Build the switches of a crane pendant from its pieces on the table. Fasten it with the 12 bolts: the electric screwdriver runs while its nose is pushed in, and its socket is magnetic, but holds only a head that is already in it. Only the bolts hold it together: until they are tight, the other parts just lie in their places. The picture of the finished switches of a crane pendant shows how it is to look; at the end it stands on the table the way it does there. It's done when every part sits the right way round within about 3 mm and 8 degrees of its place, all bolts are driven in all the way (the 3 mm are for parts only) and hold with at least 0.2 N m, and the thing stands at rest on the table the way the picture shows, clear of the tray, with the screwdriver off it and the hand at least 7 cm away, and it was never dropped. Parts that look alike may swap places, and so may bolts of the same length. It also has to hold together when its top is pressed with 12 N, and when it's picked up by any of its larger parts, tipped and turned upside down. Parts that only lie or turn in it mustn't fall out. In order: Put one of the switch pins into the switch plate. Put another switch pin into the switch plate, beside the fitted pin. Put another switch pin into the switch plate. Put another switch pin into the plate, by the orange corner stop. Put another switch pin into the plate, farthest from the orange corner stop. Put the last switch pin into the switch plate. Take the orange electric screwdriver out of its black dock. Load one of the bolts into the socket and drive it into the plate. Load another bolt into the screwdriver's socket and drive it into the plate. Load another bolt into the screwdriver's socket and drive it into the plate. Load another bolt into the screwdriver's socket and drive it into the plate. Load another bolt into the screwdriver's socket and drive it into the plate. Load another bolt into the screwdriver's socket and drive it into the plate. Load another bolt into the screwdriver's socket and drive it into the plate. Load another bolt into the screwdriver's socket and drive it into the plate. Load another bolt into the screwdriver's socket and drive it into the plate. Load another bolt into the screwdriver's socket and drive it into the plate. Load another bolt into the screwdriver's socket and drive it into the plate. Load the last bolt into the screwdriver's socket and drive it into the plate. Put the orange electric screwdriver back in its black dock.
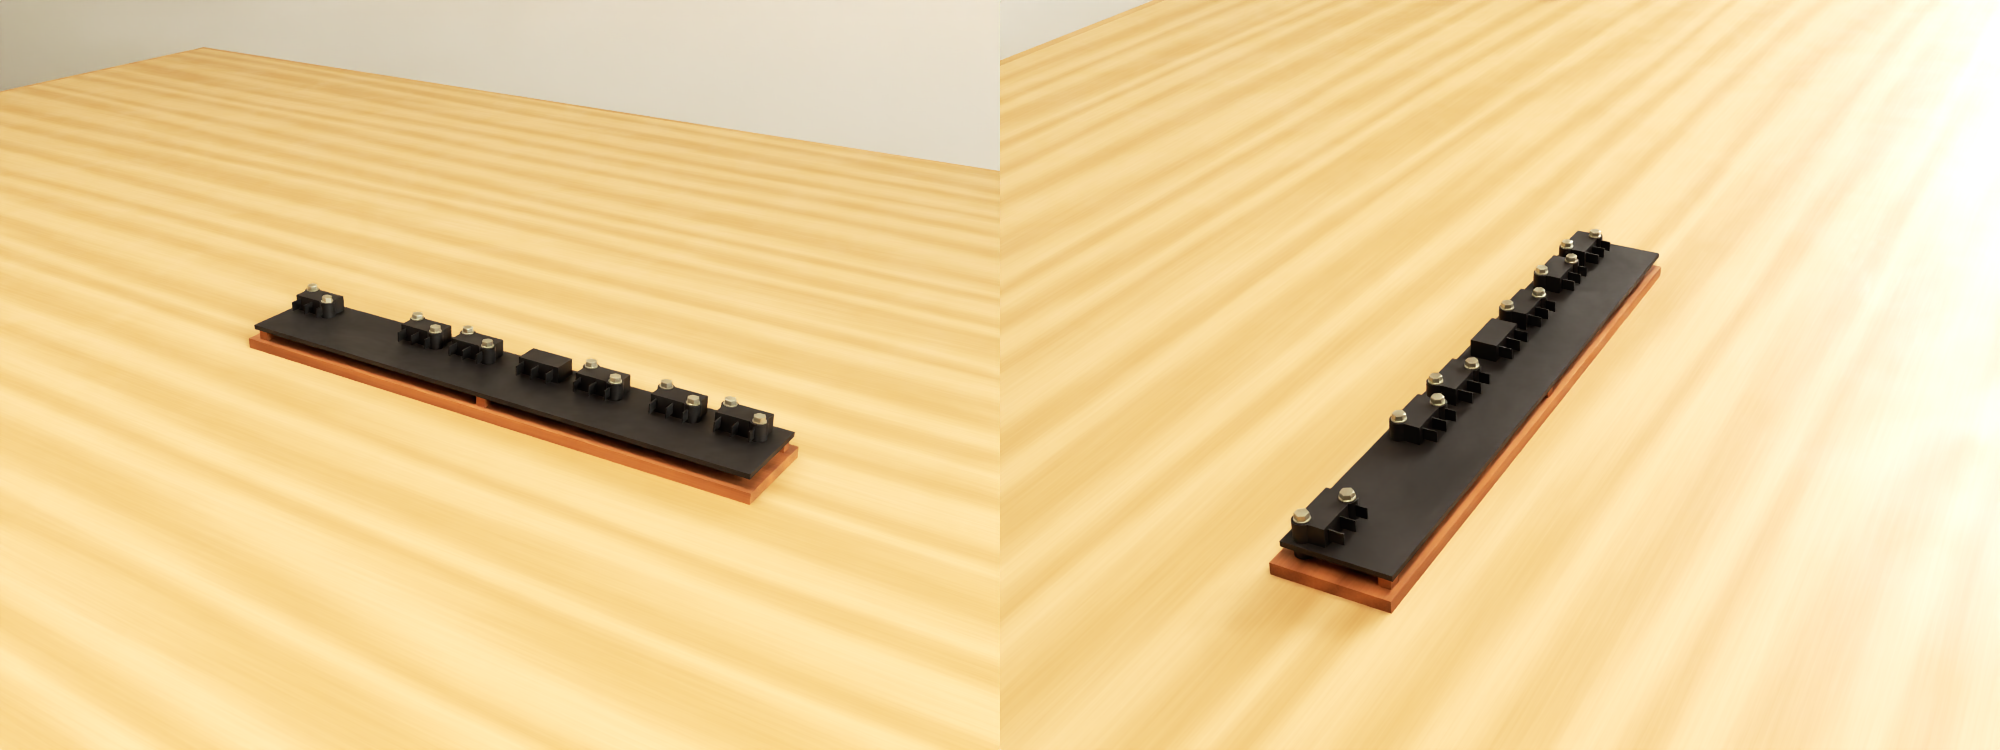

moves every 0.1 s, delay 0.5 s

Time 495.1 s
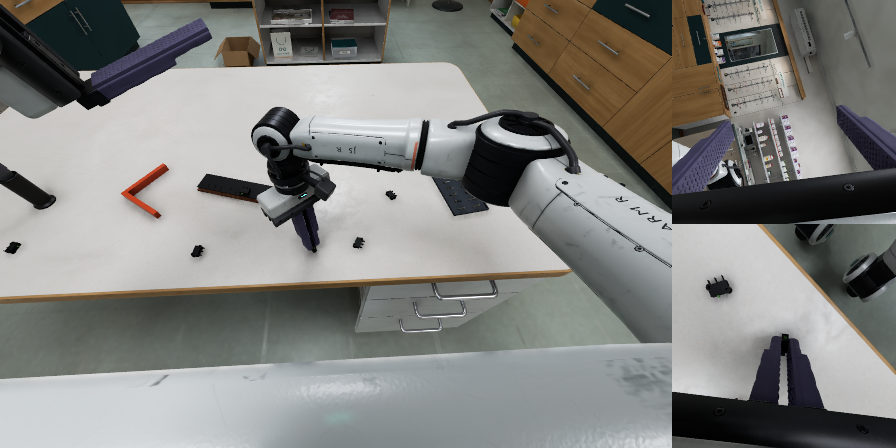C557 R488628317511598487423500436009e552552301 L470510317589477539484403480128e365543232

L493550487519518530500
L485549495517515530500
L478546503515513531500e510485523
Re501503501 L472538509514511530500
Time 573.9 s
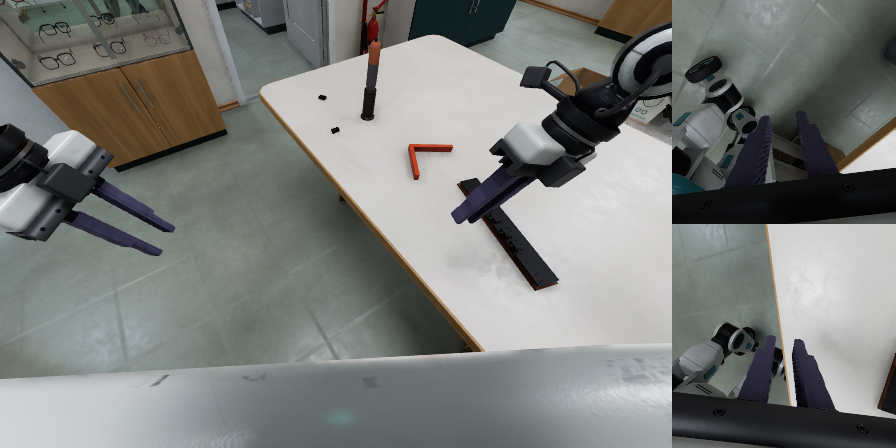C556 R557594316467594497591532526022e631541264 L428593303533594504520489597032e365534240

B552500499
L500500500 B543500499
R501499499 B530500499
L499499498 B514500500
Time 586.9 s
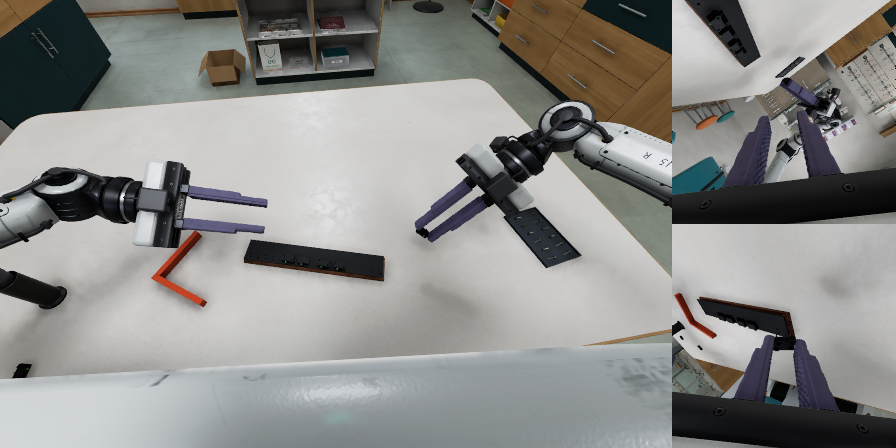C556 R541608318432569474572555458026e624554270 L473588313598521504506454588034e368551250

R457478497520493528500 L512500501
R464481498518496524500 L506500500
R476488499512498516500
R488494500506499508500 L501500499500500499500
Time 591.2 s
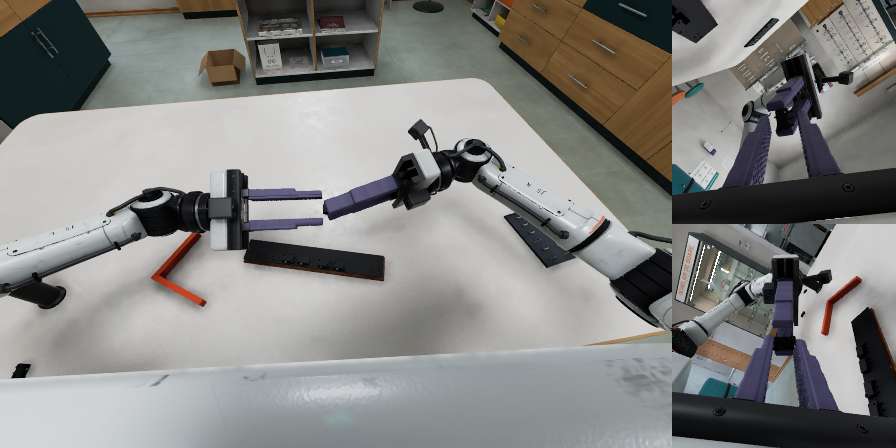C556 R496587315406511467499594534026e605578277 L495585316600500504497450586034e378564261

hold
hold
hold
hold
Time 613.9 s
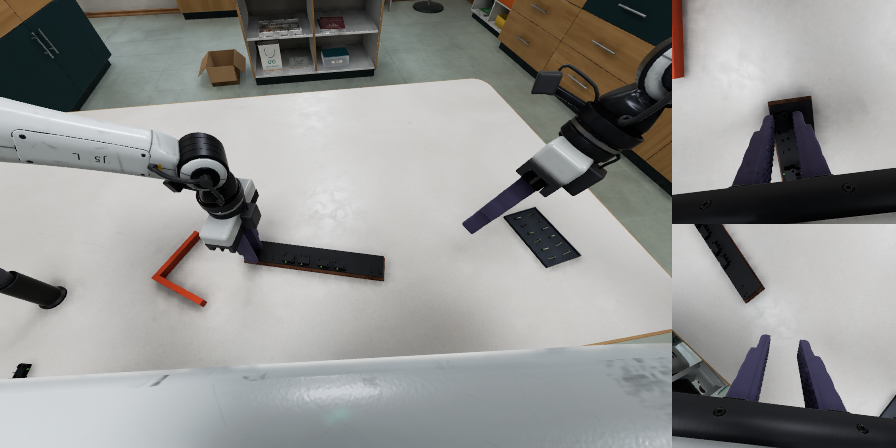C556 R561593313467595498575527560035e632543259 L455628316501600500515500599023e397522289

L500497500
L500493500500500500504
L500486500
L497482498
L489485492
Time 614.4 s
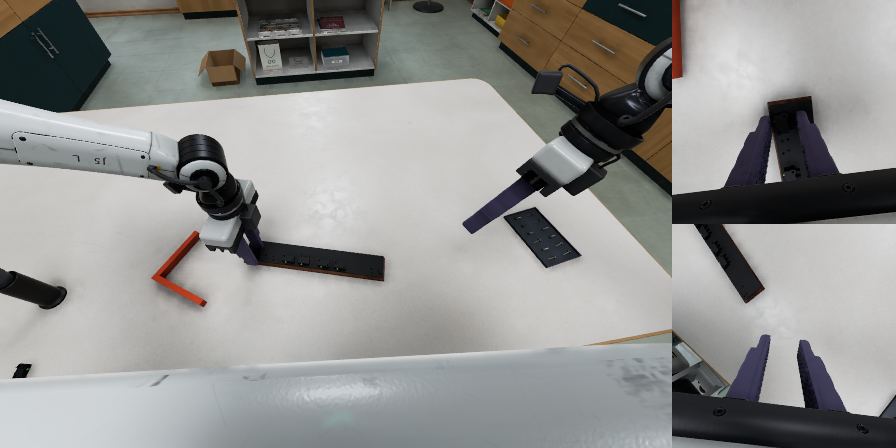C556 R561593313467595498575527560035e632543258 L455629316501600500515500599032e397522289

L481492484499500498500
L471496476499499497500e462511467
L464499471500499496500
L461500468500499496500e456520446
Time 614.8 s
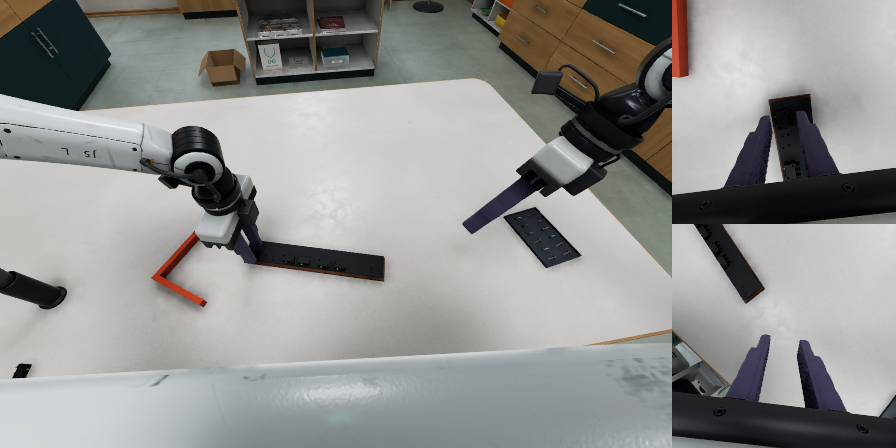C556 R561593313467595498575527560035e632543258 L455625316501600500515500599034e396521288

R500500500 L461500467499500497500
L460500467499500497500e467522436
L459498469499499496500
L457500469499499496500
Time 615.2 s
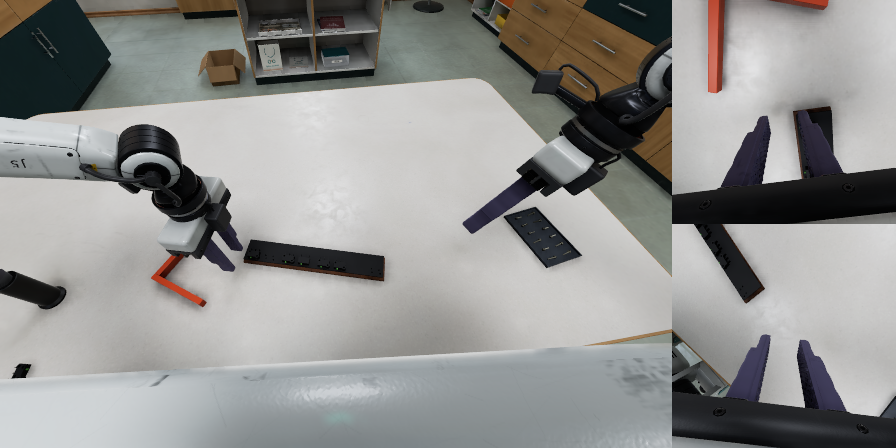C556 R561593313467594498575527560035e632543258 L445621308505600500514500599036e385520278

L459500469499499497500
L459500469499499497500
L459499469499499497500e506519435
L458500470499499497500
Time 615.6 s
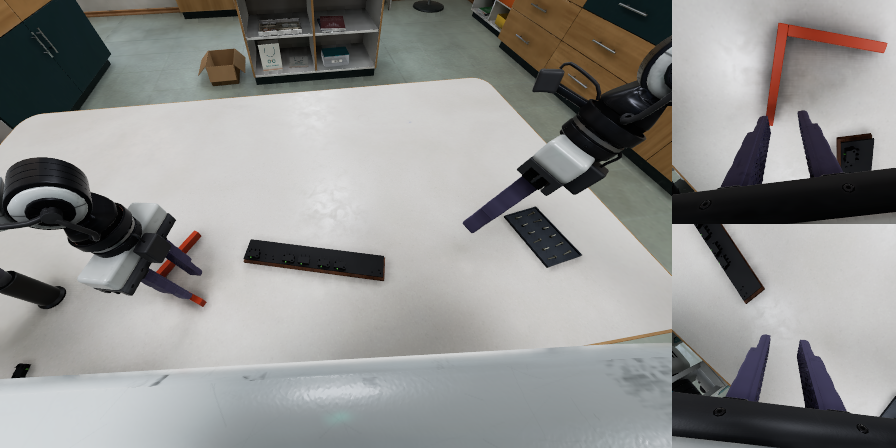C556 R561593313467594498575527560035e632543258 L427620294511599500513499599036e367529252

L458501472499500496500
L457500472499500496500
L456499473499499497500e514509467
L454499475499499497500
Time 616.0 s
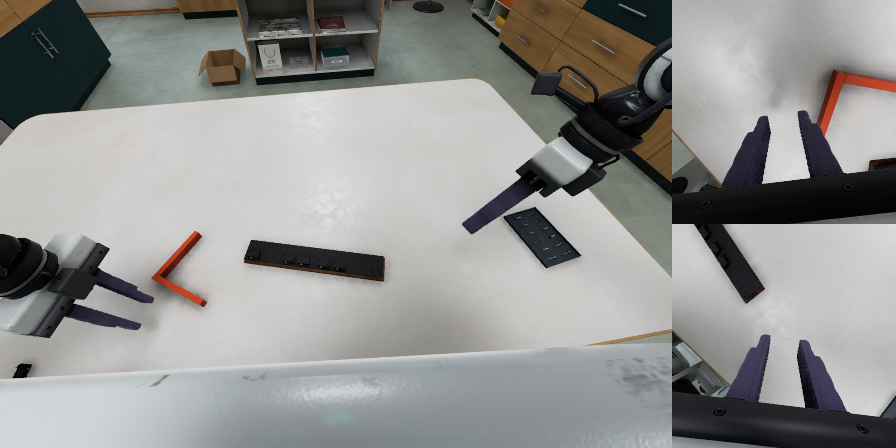C556 R561594313467594498575527560035e632543258 L411621282516599499512499599036e362537220

L453499478499500497500e508504486
L452499484499500497500
L455501491499499497500e496499507
L462502498499500498500
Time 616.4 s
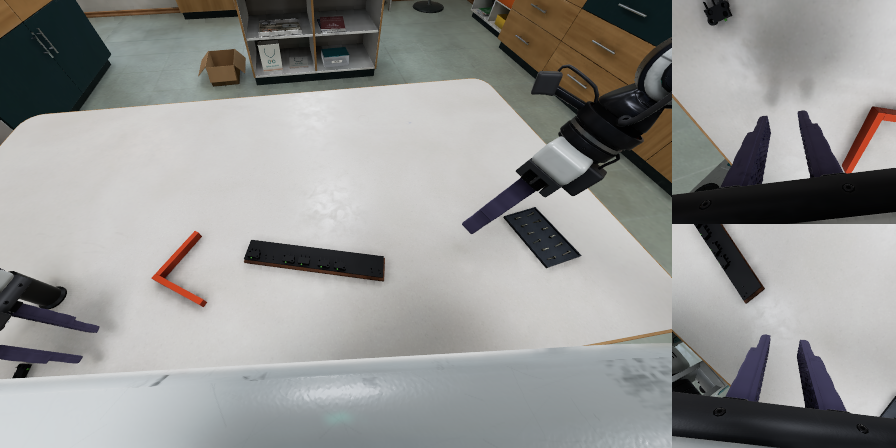C556 R561594313467594498575527560035e632543258 L390620268523597499511499599036e368543197

L472504503499500499500
L484510503
L494515501
L499512500
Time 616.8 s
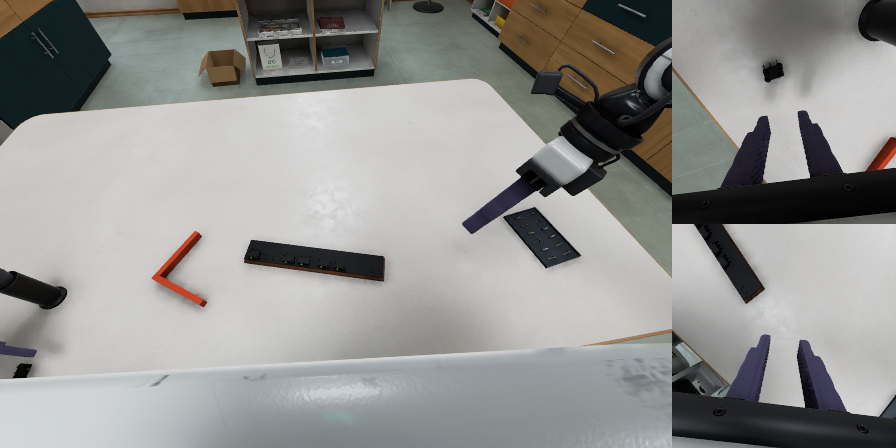C556 R561593313467594498575527560035e632543259 L371620260528596498510499599036e372545190

L500506500e501504501
Re501499499 L500502501
Le500501500
hold
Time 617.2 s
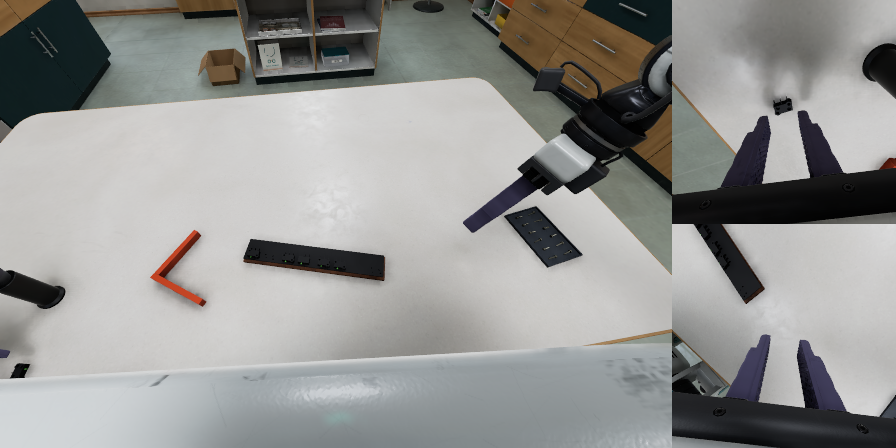C556 R561593313467594498575527560035e632543259 L359622260531595497509500600036e369543195

hold
hold
hold
hold
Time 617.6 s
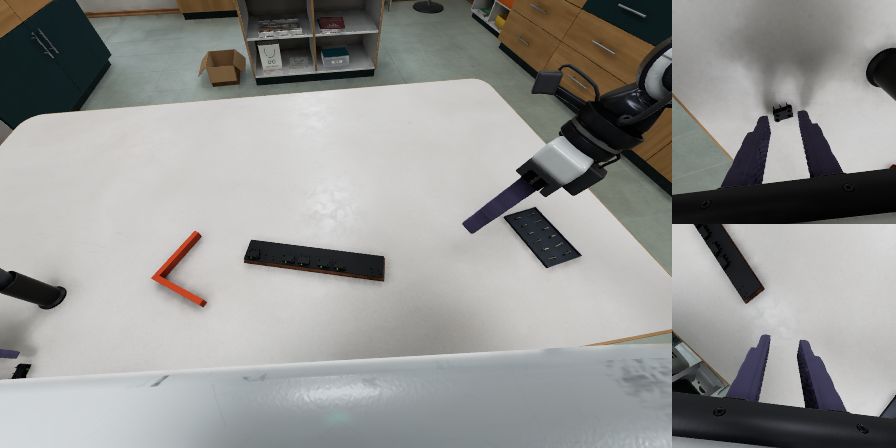C556 R561594313467595498575527560035e632542258 L359626260531595497509500600036e369545196

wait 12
L500502500
L501503500
L503506500
L504509499
L504510499
L504510500
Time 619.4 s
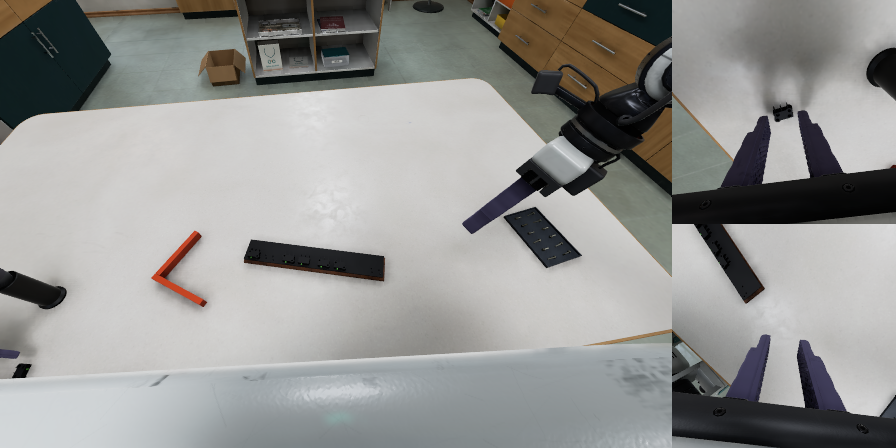C556 R561593313467595498575527560035e632542258 L359625260531595497509500600036e369544196

L503507500
L502503500
L501501500500499500500
hold
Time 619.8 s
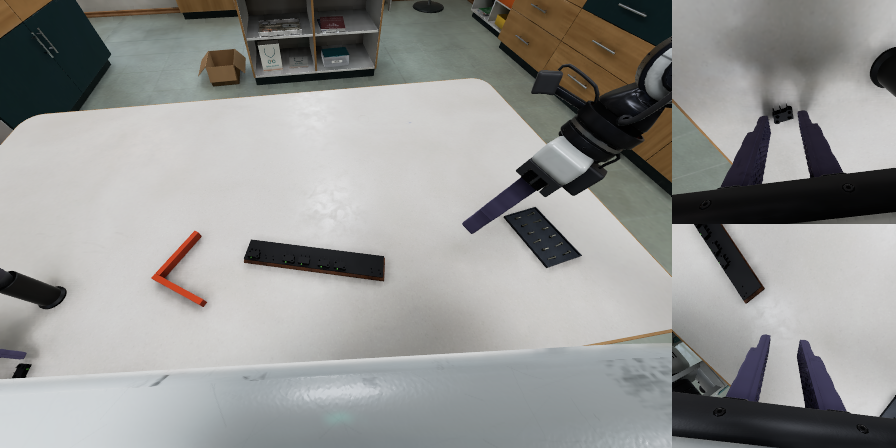C556 R561593313467595498575527560035e632542258 L360628260531595497509500600036e369544196

hold
L500500500500500500465
hold
hold
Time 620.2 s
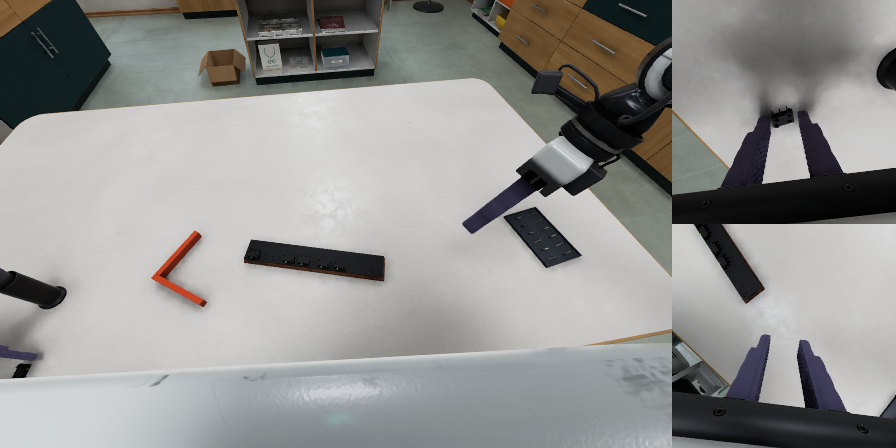C556 R561593313467595498575527560035e632542258 L361631260531595497509500600036e369544196

hold
hold
hold
hold
hold
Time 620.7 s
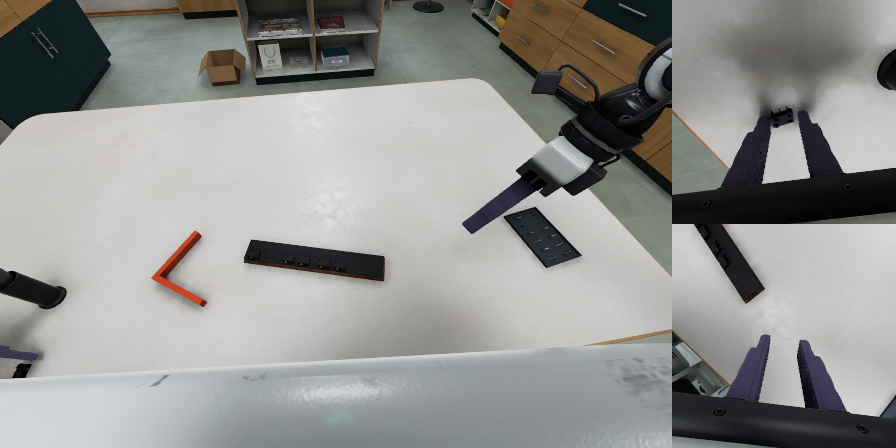C556 R561593313467595498575527560035e632542258 L361631260531595497509500600030e369544196

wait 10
R500500500500500501503
R498500500500502502500 L500497500
R494500501498506503500 L499493500
R486499501494513508496 L499487499
R478499501490520514500 L501482499500501499500
R474499501486524517500 L510481497501504497500e503503493
R471498502483526519506 L520483495501508495500
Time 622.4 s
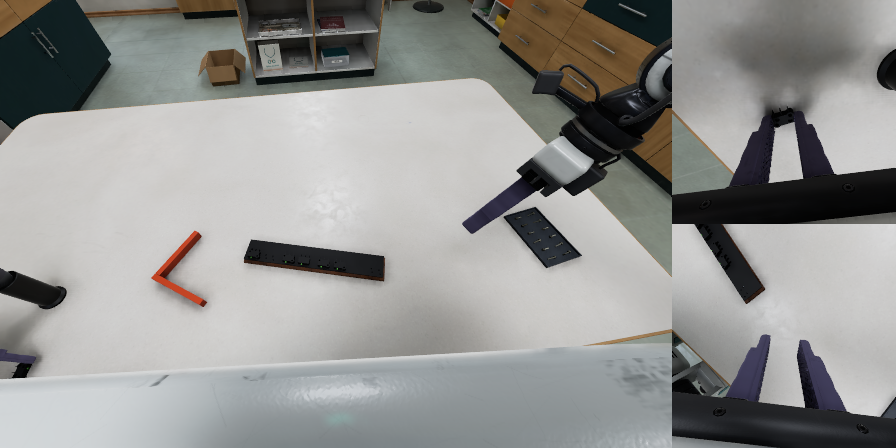C556 R561593313466594499575528560035e632542258 L361631260531595497509500600026e369544196

R470497502480526520500 L534486493502512493500
R471496502479524520500 L546487492504517490500e507504489
R471497502477522519500 L551488491506519488500
R471496502475521519500 L553488492507519487500e506505490
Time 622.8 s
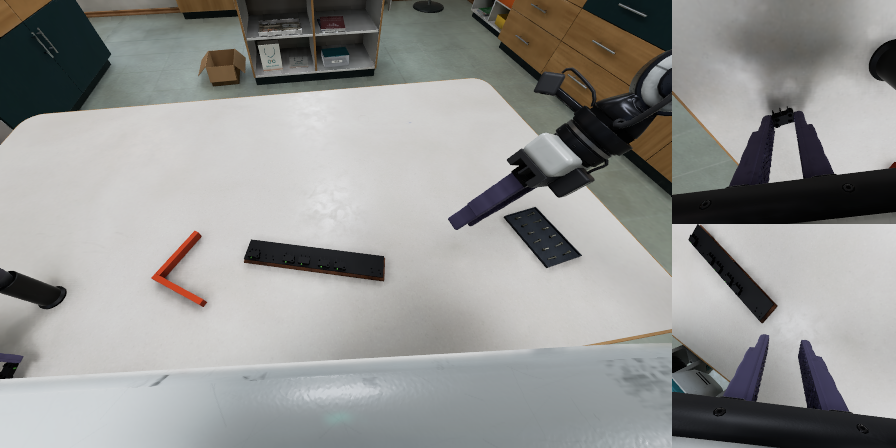C556 R554593313452588498581545537034e633543257 L362625259531595497510499599026e369544194

R472496501473519519500 L554489494507518487500
R472496501472516519500 L554487497507518487500e503506497
R471496502471514519500 L554487500508517486500
R472496503470512519500 L554488504509517486500e498505506
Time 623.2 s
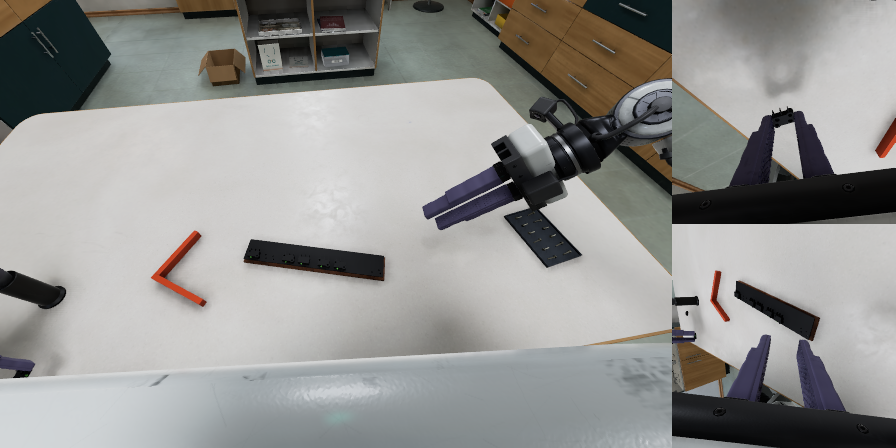C556 R542592314430571496571570494034e633545255 L375619256539592495527494596026e372545190

R474495502469510519500 L553487509510517486500
R475494501469508518500 L552486513511516486500e491504517
R475495502472505516500 L551486515511515486500
R475495502477502514500 L550486518512514486500e483485533
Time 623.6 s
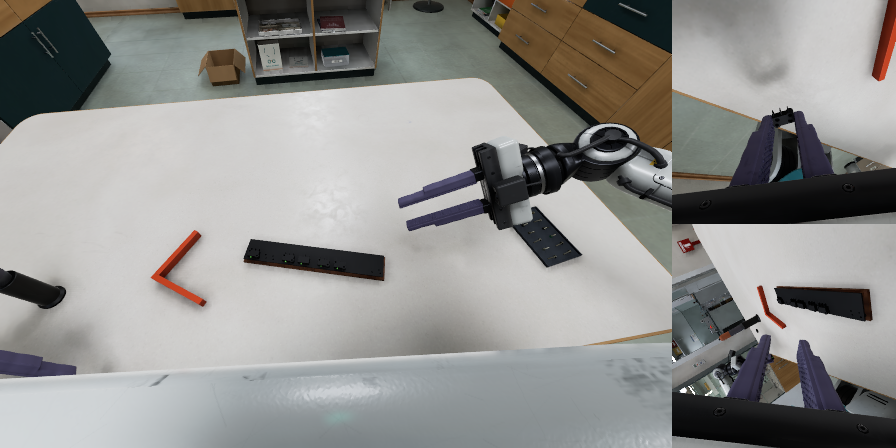C556 R530590315411546495541574447034e631551256 L398613254553584491550477584026e374547187

R476497500486501509500 L548487522513513486500e481473543
R477499499494501504500 L546488526513512486500e483474551
R479499499498500501500 L544488529514512485500
R481500500 L544489531515511485500
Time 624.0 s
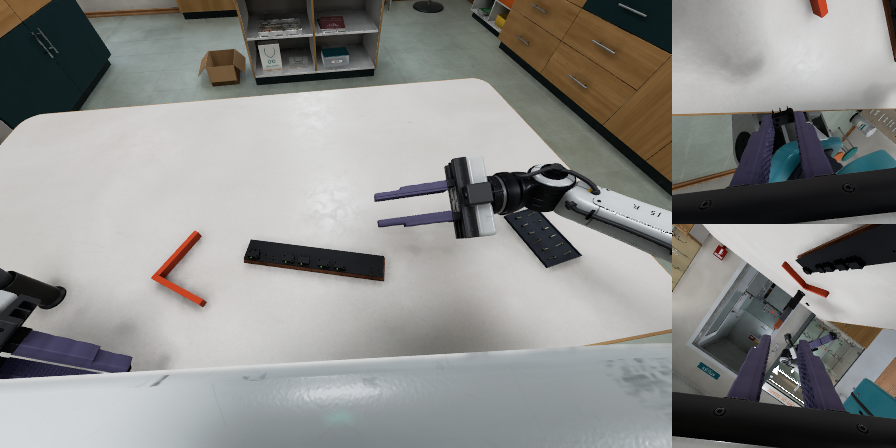C556 R518588316401516495512547413034e627560260 L422608257567573486563455564026e371549192

R487500500 L542490533515510485500
R494500500 L540490534515510485500
L538490536516509485500e509499556
Re500501499 L537490537516507485500
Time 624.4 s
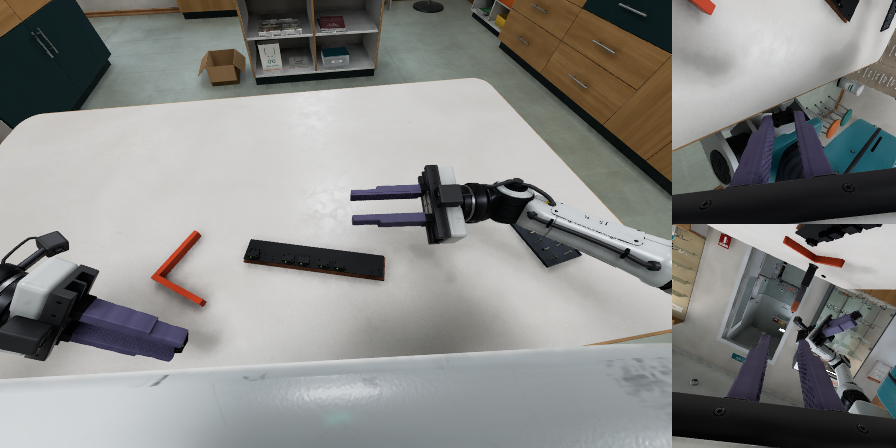C556 R506586316400500495504526403034e621568264 L446601267579559482561430536026e364540211

L537489539516507485500e516510548
Re499498499 L537489540517506485500
L537490541517505485500e522521541
L537489541518504485500
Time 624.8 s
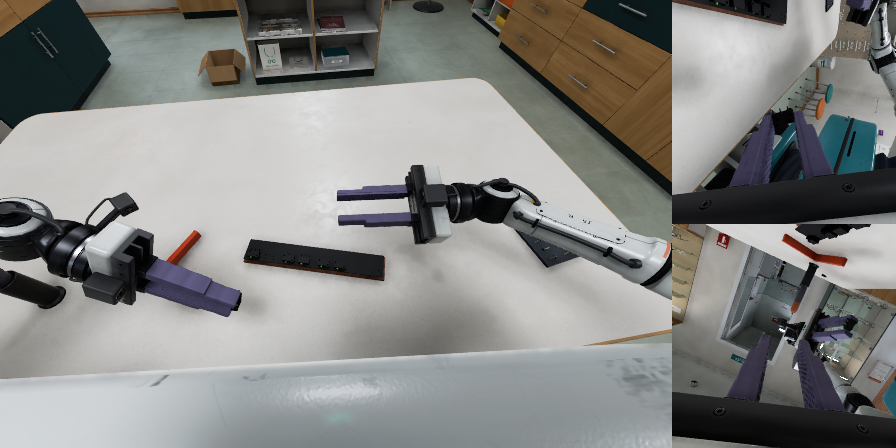C556 R501586316400500495505526403034e619570266 L464596280587544479547412509026e363534238

R499502499 L534491537516504485500
L529490532514502487500
L520494522510501491500
L510497513505500495500
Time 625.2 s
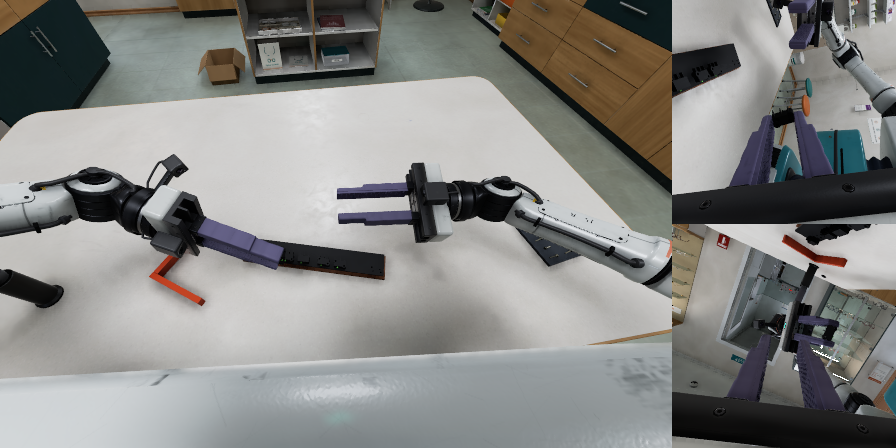C557 R498583312400500495505526403034e616568262 L477588292593529477525405482026e368534256

L504499506502499498500
hold
hold
hold
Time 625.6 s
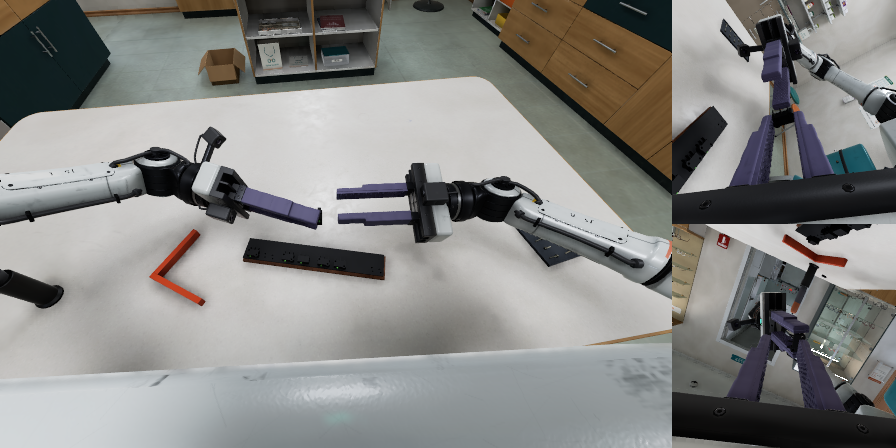C557 R498584312400500495505526403034e616568262 L490585305596516475506408462026e379544271

hold
hold
hold
hold
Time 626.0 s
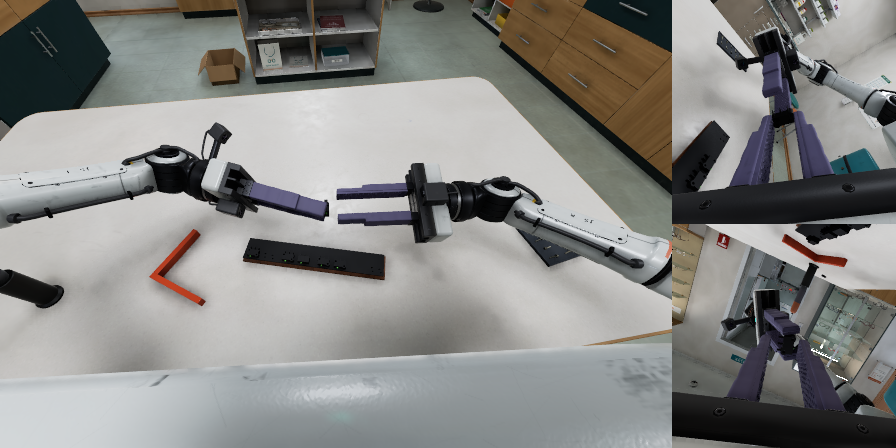C557 R498584312400500495505526403034e616568262 L493584309596513477502409458026e381546273

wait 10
R499500500
R497500499
R493500498
R491500498
R491500498
R492500499500501499500
R495500499
R498500499
hold
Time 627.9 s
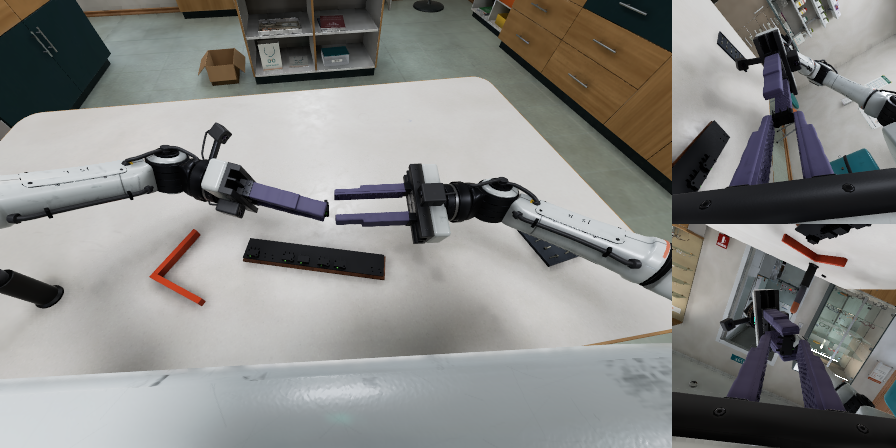C557 R496584311400500495505526403034e615569263 L493584309596513477502409458026e381546273

R500500500
R500500500501500500467
hold
hold
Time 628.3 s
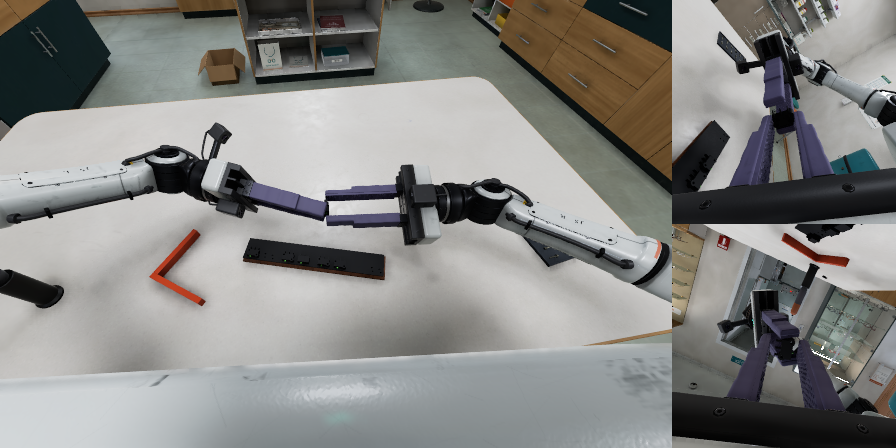C557 R493584311400501496504526403034e615569264 L493584309596513477502409458026e381546273

hold
hold
hold
hold
hold
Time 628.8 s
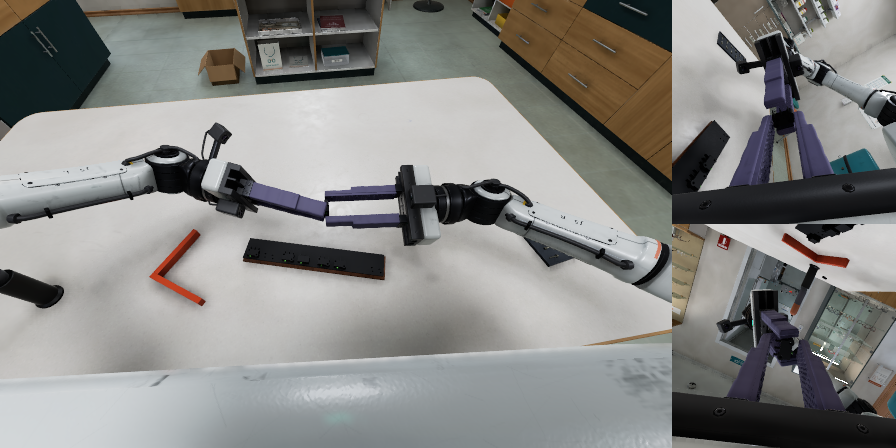C557 R493584311400501496504527404034e615569264 L493584309596513477502409458026e381546273

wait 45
L500500500500500500515
L500500500500500500509
hold
hold
hold
hold
R501500500 L499500500
R504500501 L496500501
R507501500 L492499502
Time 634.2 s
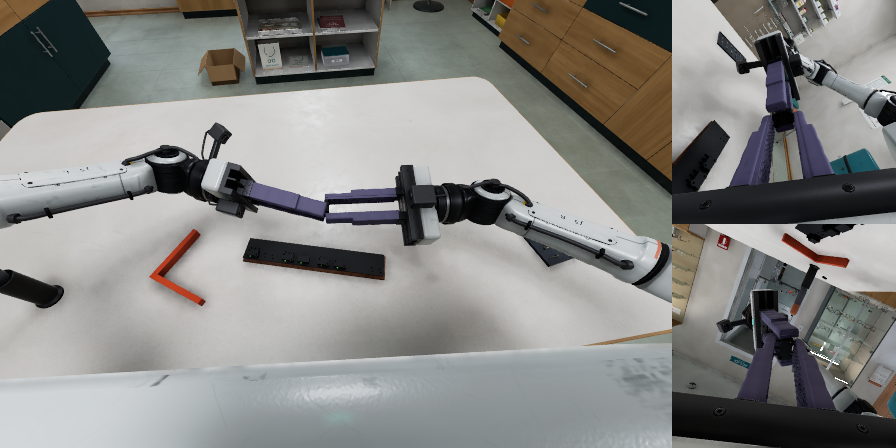C557 R493584311400501496504527404023e615569264 L493584309596513477502409458031e381546273

R509502499499500498500 L487498504
R510505498498500494500 L482498503500500501500
R508511497497500486500 L476498498499499504500
R508516496495500479500 L470499491498498507500
R510519495494501474500 L463500484498497510500
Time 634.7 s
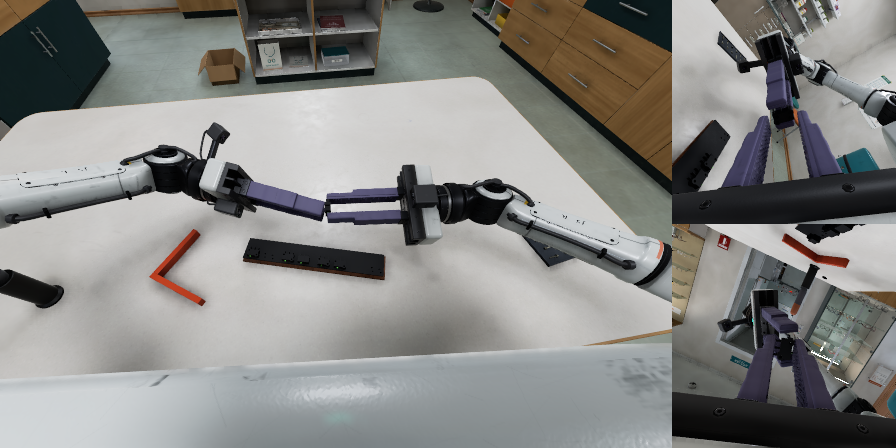C557 R494584311400501496504527404023e615569263 L491584309596513477502409458035e381546273

R512522495494502472500 L458501479497496513500
R512522495494504472500 L455501476496495514500
R512521494494504471500 L454501476497495514500
R514521495494505471500 L452501476497495514500
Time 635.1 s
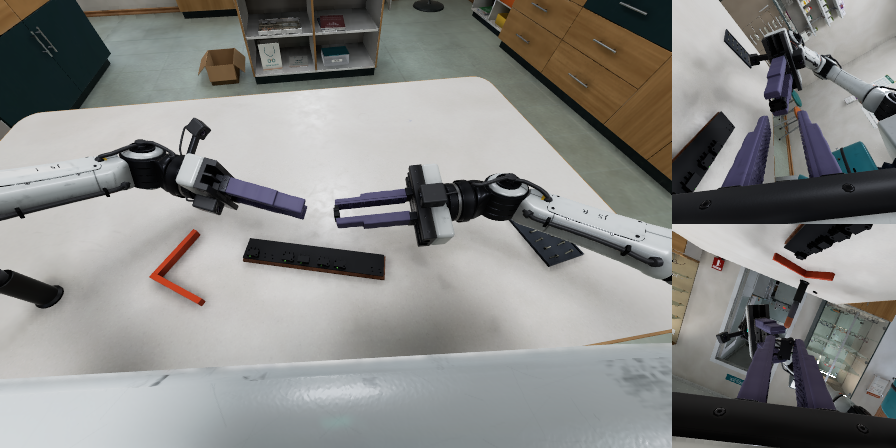C557 R497586310401511496507523403023e618564263 L484583310596515477504409458035e377544269

R515521496495506471500 L451502477496495514500
R516521496496506471500 L451504479496495513500
R517520496496507471500 L450505480497495513500
R517519496497508471500 L450505480497494514500
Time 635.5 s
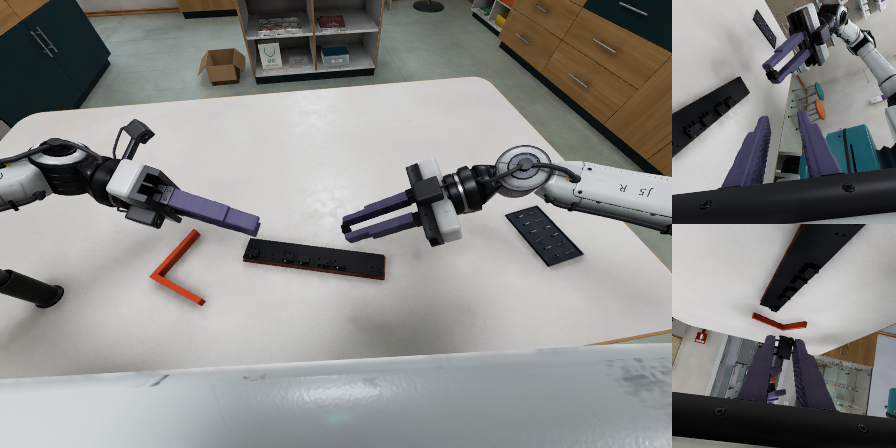C557 R503596307416553496510509401023e621548268 L464583300593534484526411464035e366536253

R512516494499505475500e469497528 L458504483497494512500
R501509493500500484500e478533516 L474503489498497507500
R498503497500500493500e488564500 L487501495499499504500e501501492
R507503503500504496500e494570488 L493501498
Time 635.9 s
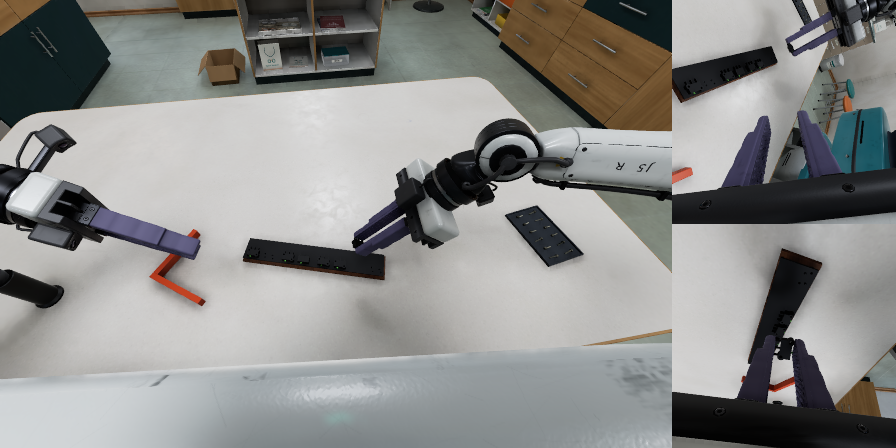C557 R508605305441581497504499400023e616536278 L445584291586549489545416470035e360533231

R510504503500504496500e492557487 L493501498500499502500
R506503501500502495500e487540491 L492501497499499502500
R504503499500502495500e484532494 L492500497499499502500
R503504499500502496500e486526495 L492501497500499502500
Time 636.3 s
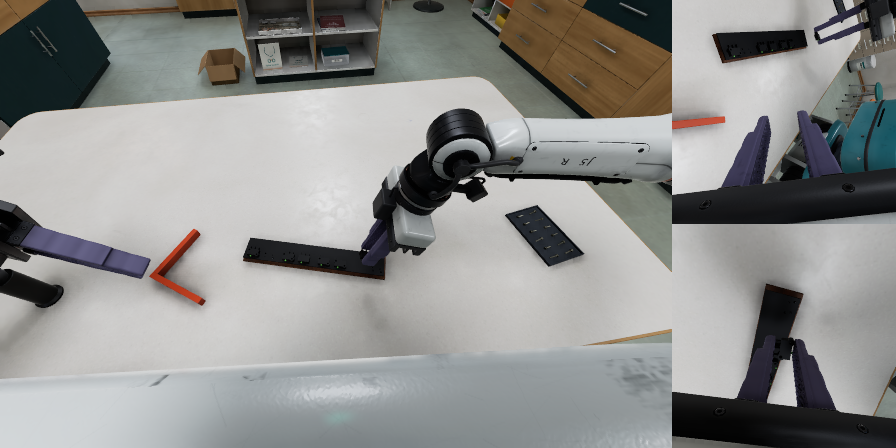C557 R512610303474596498498497400023e604538288 L427585284578563495560423478035e360533215

R503503499500501496500e487519497 L493501498500499502500
R503502499500501496500e487514498 L493500498500499502500
R502502499500501496500e488513499 L492500497500499502500
R502502499500501496500e487513499 L492500497499499502500
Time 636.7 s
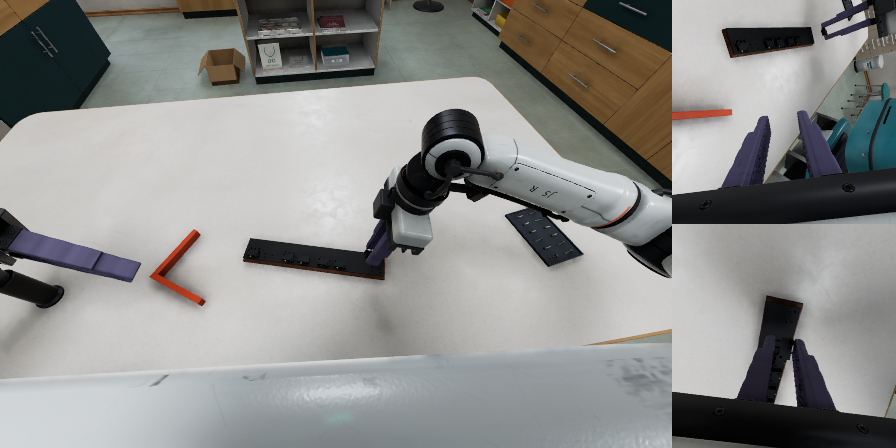C557 R515612304479598499493497400023e600563284 L424586283576565496563425479035e360535213

R503503499500501495500e487512498 L493501497499499502500
R503505499500502494500e486513498 L487502496500498504500
R504509499500502493500e484514497 L469504491499495508500
R505512499500502493500 L454507486499493511500
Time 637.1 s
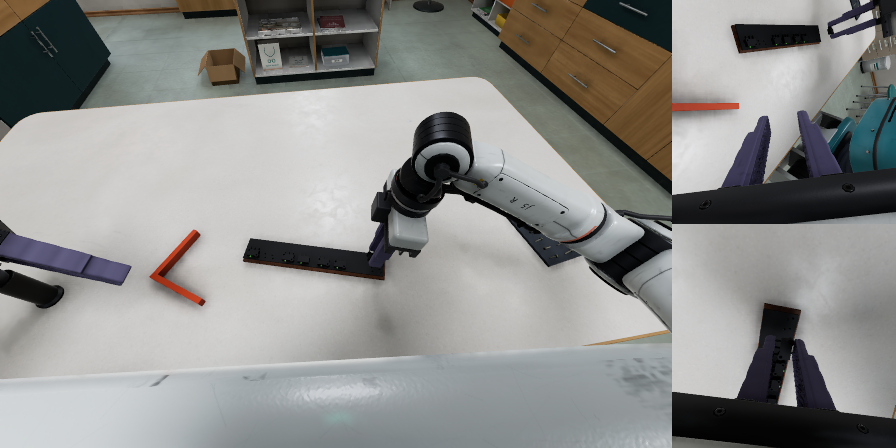C557 R517613303485599499490498401023e594572282 L420586282574567497566427480035e360535210

R503516498501501494500 L449509485499492512500
R501518497501501497500 L449510485498491512500
R501513498 L449511486498491512500
R501507500500500500500 L448512486499491513500e507504482
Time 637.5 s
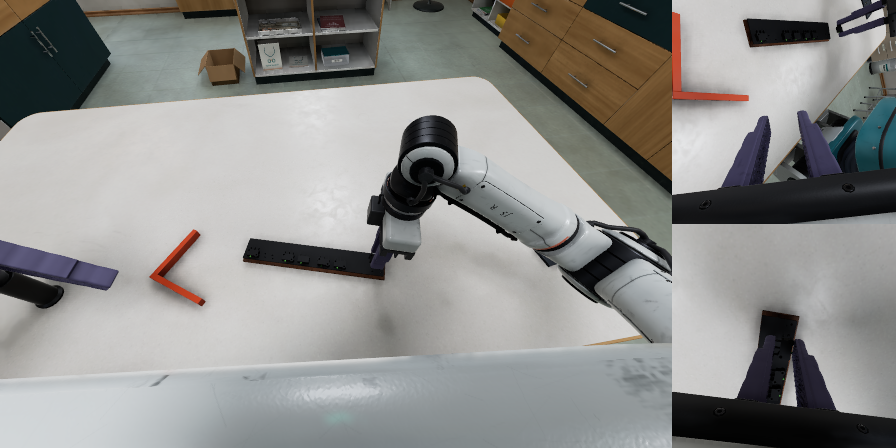C557 R518614303492600499488498401023e588577281 L416587281571570498569430482035e360536207

L448512487500491513500
L448513489500491512500
L447514490500490512500e505501490
Re498502499 L447515492501490513500
